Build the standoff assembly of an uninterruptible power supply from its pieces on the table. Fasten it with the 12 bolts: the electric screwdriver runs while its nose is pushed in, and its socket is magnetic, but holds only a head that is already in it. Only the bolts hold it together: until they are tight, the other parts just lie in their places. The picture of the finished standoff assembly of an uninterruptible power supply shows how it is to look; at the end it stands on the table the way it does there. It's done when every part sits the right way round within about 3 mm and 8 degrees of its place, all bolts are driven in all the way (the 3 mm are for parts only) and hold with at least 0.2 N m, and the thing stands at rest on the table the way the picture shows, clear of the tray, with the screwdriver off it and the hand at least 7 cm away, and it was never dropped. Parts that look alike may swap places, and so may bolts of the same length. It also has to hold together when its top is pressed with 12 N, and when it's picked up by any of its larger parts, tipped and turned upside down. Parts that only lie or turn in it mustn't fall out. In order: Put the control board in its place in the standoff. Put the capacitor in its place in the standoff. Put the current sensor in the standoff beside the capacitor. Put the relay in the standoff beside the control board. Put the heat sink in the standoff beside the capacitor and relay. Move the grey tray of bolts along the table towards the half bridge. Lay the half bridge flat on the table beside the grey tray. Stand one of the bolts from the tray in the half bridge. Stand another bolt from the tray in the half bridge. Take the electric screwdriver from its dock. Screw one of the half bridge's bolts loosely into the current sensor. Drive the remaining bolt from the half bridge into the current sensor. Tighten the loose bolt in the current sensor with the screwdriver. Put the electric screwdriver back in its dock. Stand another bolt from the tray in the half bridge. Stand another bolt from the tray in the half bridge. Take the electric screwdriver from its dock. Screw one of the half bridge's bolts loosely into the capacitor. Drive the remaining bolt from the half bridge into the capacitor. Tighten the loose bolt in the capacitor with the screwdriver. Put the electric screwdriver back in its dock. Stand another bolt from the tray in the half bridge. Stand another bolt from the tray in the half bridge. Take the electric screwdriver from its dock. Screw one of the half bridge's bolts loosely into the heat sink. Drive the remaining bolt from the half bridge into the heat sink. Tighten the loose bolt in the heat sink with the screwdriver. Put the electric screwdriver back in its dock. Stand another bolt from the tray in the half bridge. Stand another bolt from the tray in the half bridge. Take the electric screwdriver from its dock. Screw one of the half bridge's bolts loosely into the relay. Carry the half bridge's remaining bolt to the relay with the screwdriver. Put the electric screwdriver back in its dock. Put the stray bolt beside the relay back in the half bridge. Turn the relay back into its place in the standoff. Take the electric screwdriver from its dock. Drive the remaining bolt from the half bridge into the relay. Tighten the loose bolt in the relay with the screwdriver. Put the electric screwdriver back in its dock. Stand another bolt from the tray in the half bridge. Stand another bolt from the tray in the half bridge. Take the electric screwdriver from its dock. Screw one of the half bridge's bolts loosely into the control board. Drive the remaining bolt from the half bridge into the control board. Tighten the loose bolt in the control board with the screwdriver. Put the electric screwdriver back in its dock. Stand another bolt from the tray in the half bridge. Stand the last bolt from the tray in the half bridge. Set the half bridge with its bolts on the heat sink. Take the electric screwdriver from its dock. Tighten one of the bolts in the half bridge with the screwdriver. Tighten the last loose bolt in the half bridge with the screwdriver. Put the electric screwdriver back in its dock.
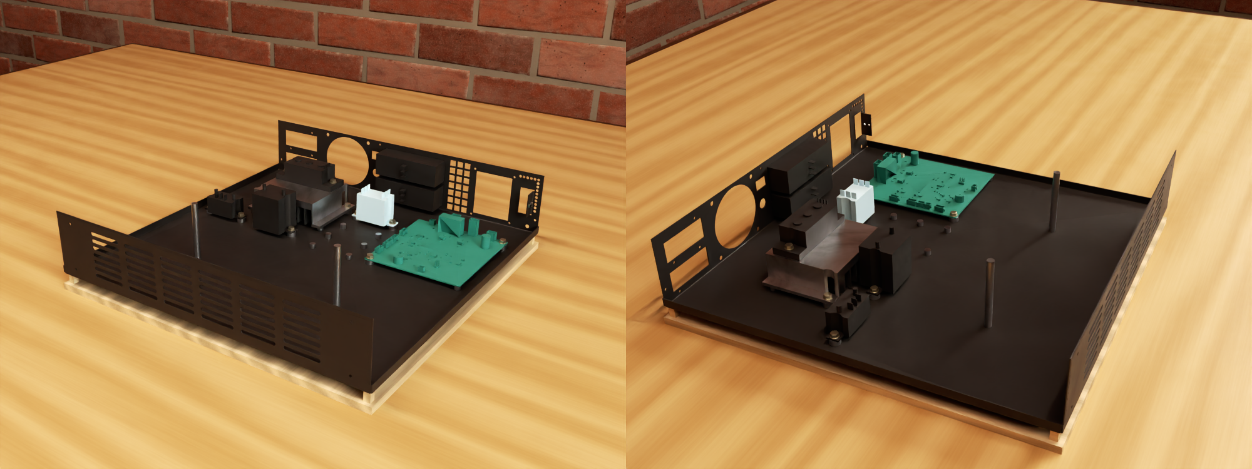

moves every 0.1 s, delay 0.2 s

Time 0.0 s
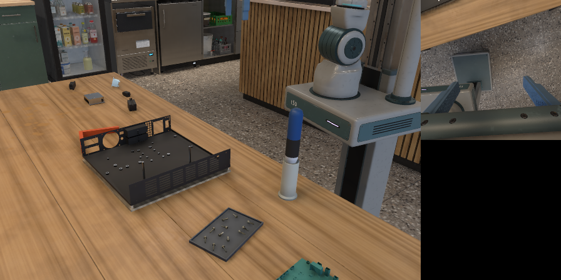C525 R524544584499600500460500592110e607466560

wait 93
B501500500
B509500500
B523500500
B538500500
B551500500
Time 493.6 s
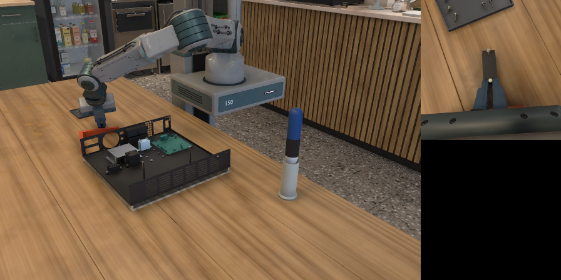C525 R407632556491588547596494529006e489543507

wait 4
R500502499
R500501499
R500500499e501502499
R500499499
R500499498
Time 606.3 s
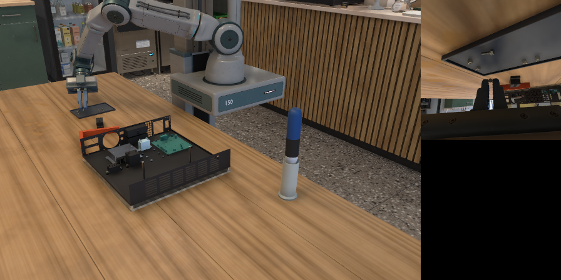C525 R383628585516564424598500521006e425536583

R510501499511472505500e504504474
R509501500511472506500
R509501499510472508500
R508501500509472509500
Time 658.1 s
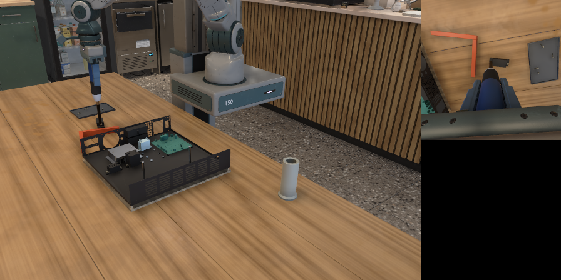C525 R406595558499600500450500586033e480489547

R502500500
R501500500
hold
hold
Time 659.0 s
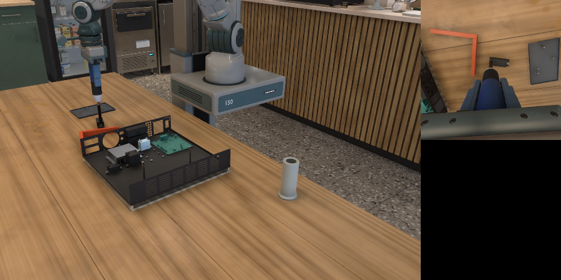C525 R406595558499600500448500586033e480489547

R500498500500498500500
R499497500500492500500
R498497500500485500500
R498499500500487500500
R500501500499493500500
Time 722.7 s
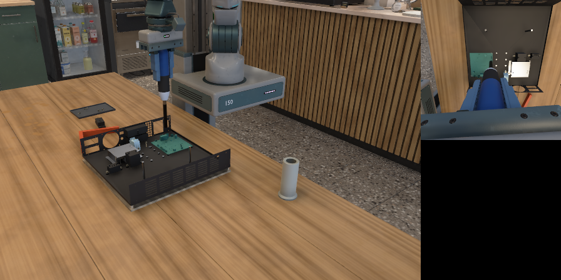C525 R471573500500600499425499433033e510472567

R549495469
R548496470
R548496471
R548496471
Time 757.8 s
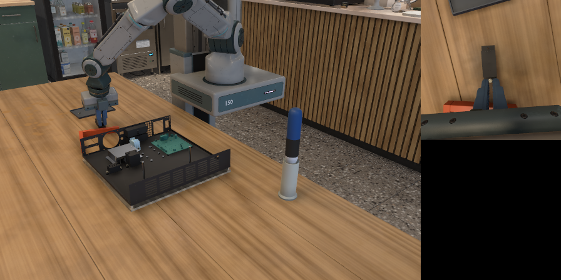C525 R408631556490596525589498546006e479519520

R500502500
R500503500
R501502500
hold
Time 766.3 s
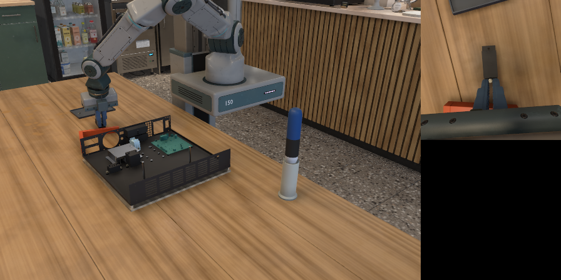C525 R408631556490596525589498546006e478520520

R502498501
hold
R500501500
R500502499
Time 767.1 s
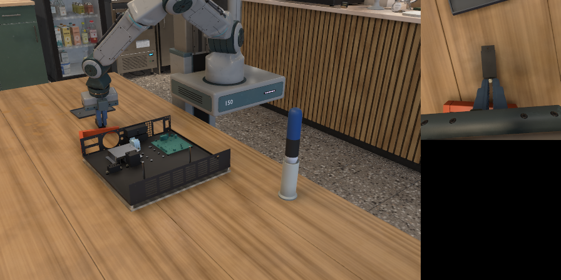C525 R408631556490596525589498546006e479519520

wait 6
R501500500
R500499500
R500498500
R499497499
hold
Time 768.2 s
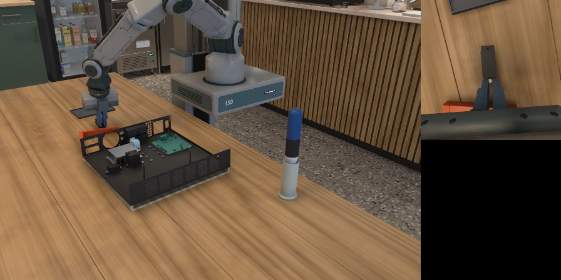C525 R408631556490596525589498546006e479519520

R500499499
R500501499
R500502500
R500503500
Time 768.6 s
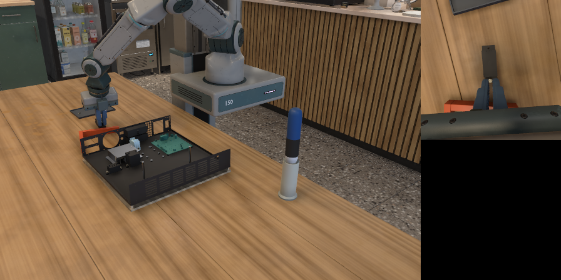C525 R408631556490596525589498546006e479519520

R500502500
R500502500
hold
hold
hold
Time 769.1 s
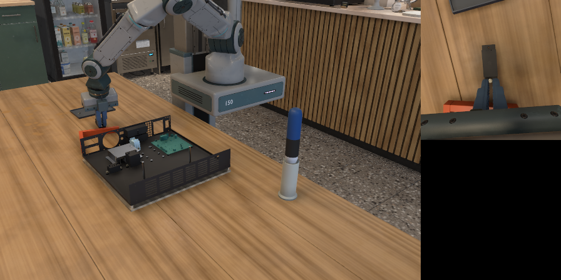C525 R408631555490596525589498546006e479520520

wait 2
R500501500
hold
R500500500
R500498500
hold
R500498502
R500499503
R499500503
R499502502
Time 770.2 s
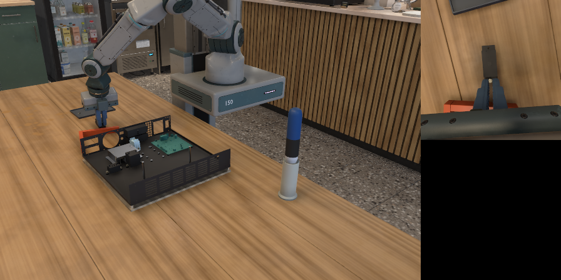C525 R408631556490596525589498546006e479519520

R499503500
R500502500
hold
R501502500
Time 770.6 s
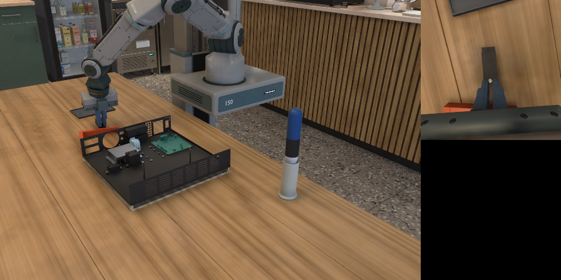C525 R408631556490596525589498546006e478519520

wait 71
R500501500
hold
R500499500
R500498500
R500498499
hold
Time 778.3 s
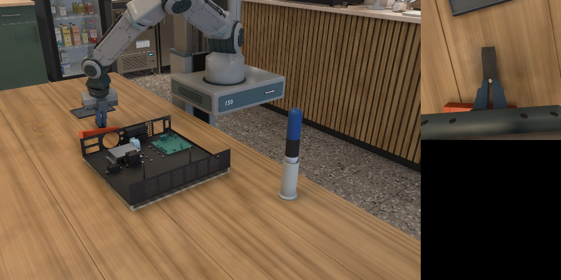C525 R408631556490596525589498546006e478519520

R500501499
R499502500
R500503500
hold
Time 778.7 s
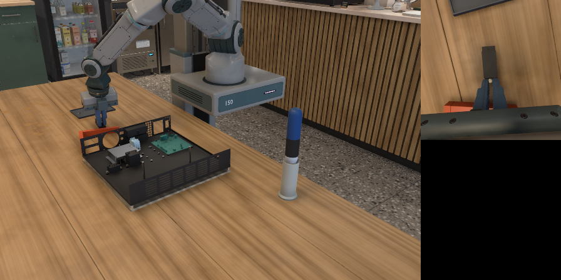C525 R408631556490596525589498546006e478519520

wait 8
R501501500
R501499500
R501498500
R500497500
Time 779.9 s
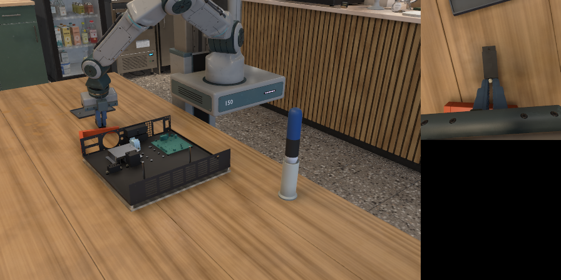C525 R408631556490596525589498546006e478519520

hold
R501500500
R501502500
R500503500
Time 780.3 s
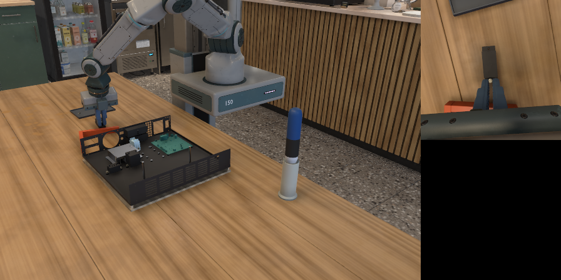C525 R408631556490596524589498546006e478519520

R500503500
R500502500
hold
hold
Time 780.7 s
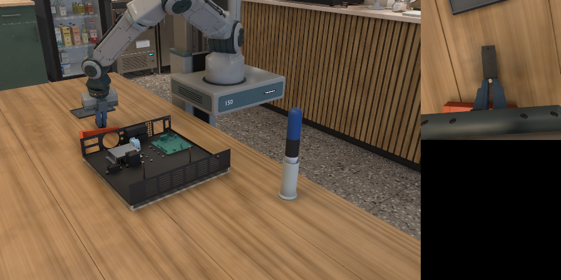C525 R408632556490596525589498546006e478519520

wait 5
R500501500
R500502500
R500502500
R501502501
hold
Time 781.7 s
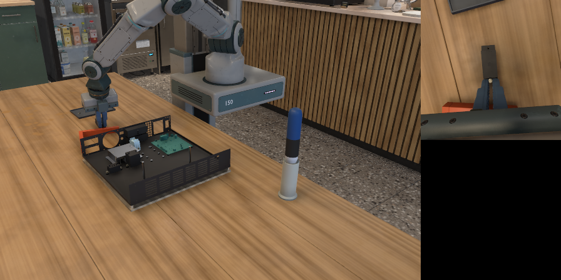C525 R408632556490596525589498546006e478520520

hold
hold
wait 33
R500500500500500500515
R500500500500500500506
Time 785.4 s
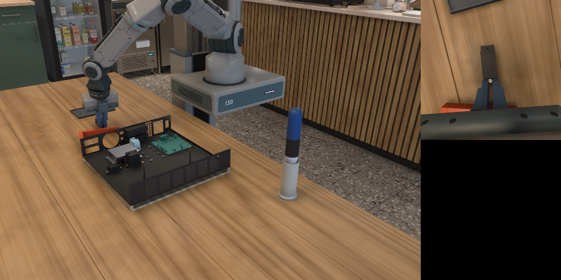C525 R408633556490596525589498546006e478520520

hold
hold
R500499499
R501494498
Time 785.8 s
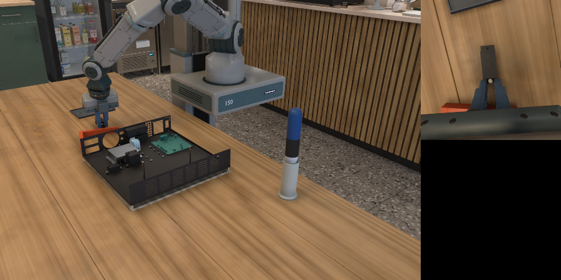C525 R408633556490596525589498546012e478520520

R502488496500499500500
R504480493500495500500
R506473489499488500505
R508470487499480499500e520470510
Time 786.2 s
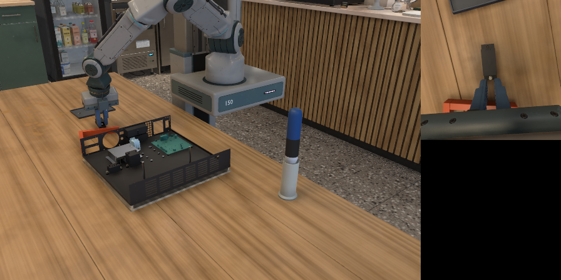C525 R409630555490596524588498547012e479519520

R509470486498473499500
R509472485498470498500
R510473485498469498500
R511477485499470498500
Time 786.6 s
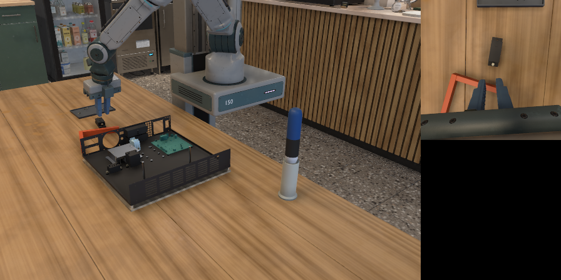C525 R412618550484597518570498571017e487507524

R511481485499470498500
R511487485499470498500
R510491485499469498500
R511495485499469497500
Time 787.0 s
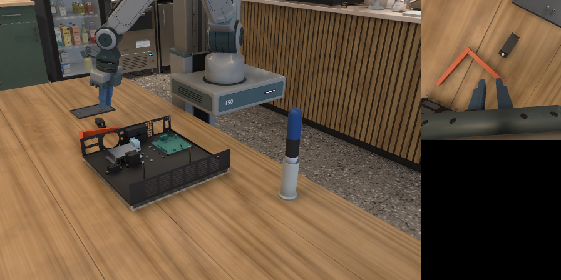C525 R416609544481598509534498594017e492493535

R511498485500470497500
R511500485500470497500
R511501485500470498504
R512500486500470498500
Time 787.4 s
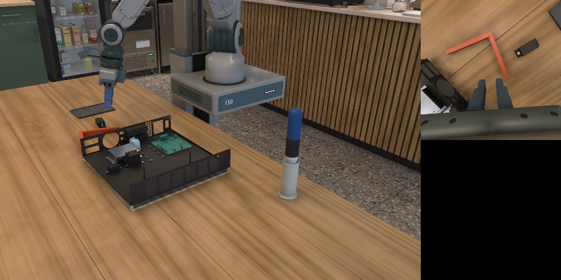C525 R420607538482598500491498600017e491486544

R513500486501469497497
R513500485501469497500
R512500485501470498500
R512500486501470498500
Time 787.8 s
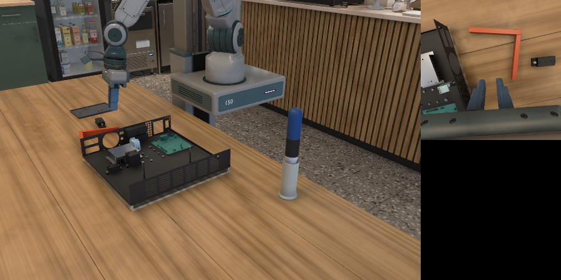C525 R425607532487599494449498586018e489483550

R512499487501470498500e498500504
R511500487502470498500
R511500487502469498505
R511501487502469499500
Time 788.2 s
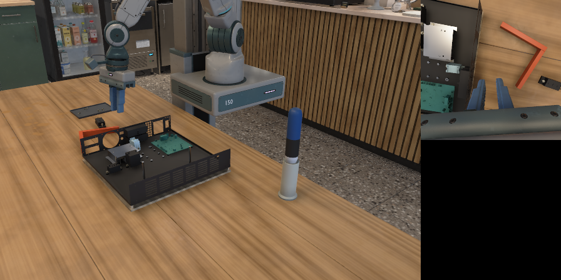C525 R429607526492599492418499557018e488482552

R511502487502470499500
R512504486502470499500
R511507486502470499500
R511510487502470500500
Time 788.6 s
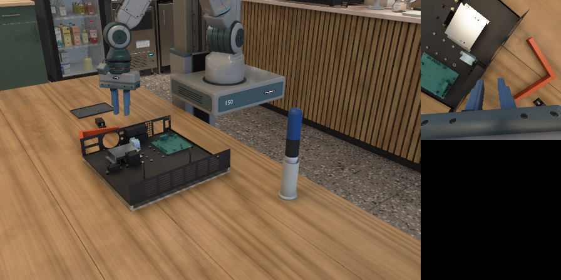C525 R434608520497600493401499517023e487483553

R512511487503470500500
R511513488503469500500
R510514489502470501504
R509514489502472501500
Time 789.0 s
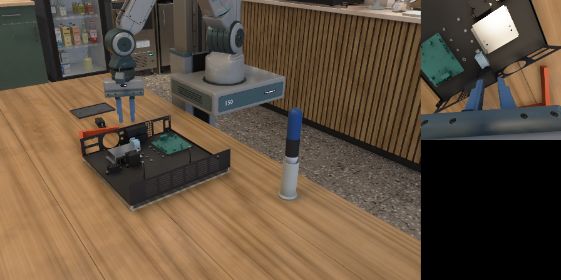C525 R439612514500600496403499474023e485485550

R510515490502475501497
R506515493501484500500
R503514498
hold
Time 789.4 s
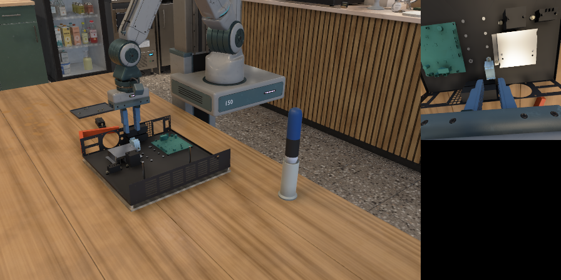C525 R443618510500600500420500440024e482488547

hold
R500500500
hold
hold
hold
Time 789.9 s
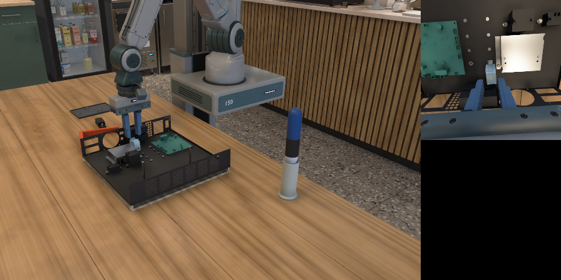C525 R443621510500600499421500438024e481490545

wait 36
R501501500
R501503500
R501507499
R500510499
R500511499500499500500
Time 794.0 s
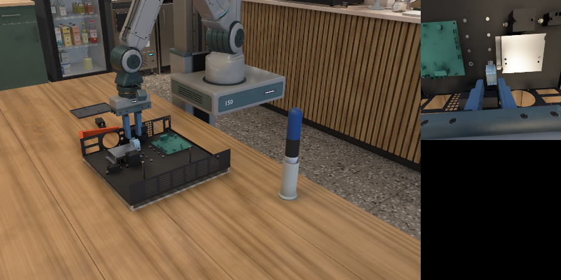C525 R443621510500600499421500438024e481491545

R500510500
R500507500
R500504501
R500502501
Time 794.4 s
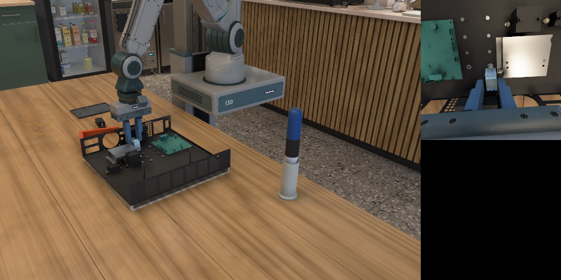C525 R443626509500600499422500438024e479493543

hold
hold
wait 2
R500500500500500500496
hold
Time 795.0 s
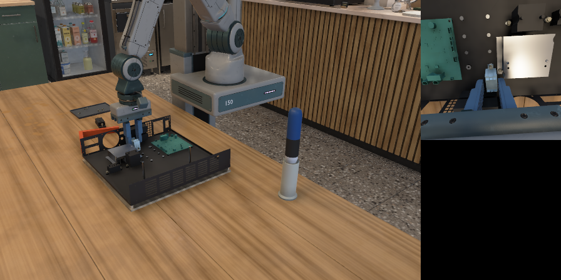C525 R443627510500600499422500438024e478494542

R500500500500500500496
hold
R501500500500500500496
hold
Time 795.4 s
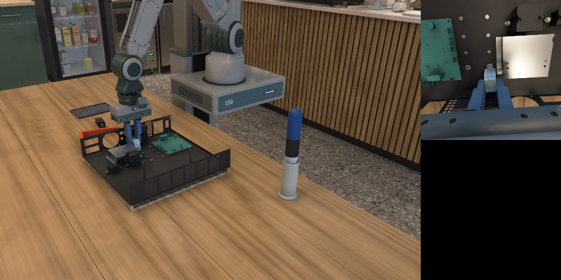C525 R443627509500600499422500438018e478494542

hold
hold
hold
hold
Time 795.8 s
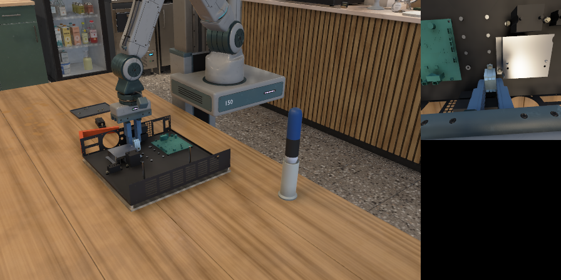C525 R443627509500600499422499438018e478494542

hold
hold
hold
hold
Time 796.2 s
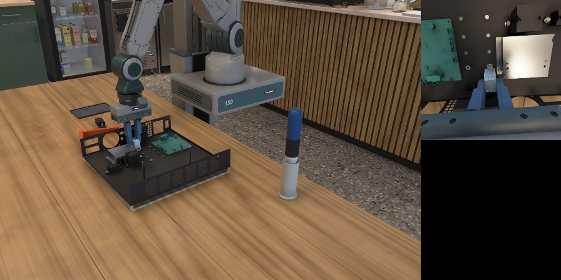C525 R443627509500600499422499438018e478494542

hold
R500499500501500500500
R500499500501500501500
R500499500502500502500
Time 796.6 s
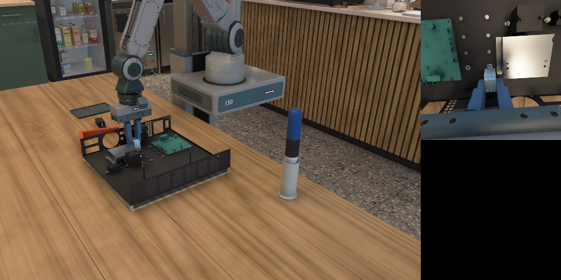C525 R443626509500600499422499438018e478494542

R501499500502500502500
R501499500503500502500
R501499500503500502500
R501498500503501502500
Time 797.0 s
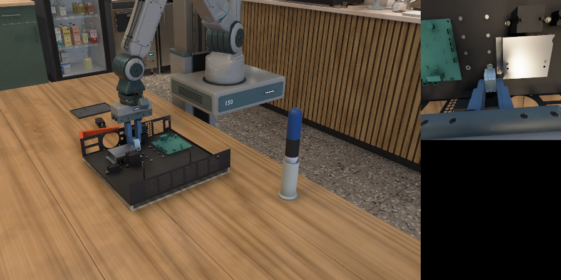C525 R443626509497600502422499438018e480494541

R501498500503501502500
R501499500504502503500
R502499500504503503500
R502498499504504502500
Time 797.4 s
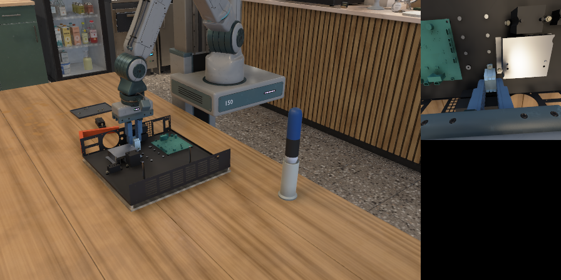C525 R443625509494600506421499439018e484494538

R502498500503506501500
R502499501502508501500
R503500501501511501500
R503500501500512500500
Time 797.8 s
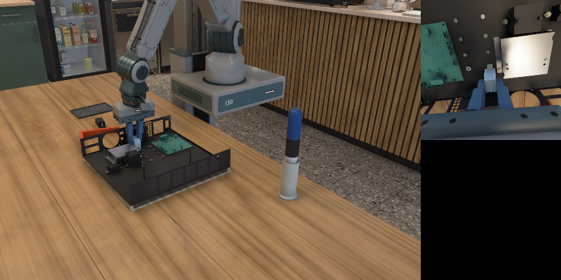C525 R444625509492599512416500445018e489495535

R503500501500513500500
R503500501500513499500
R503500501500513500500
R503500501500513500500
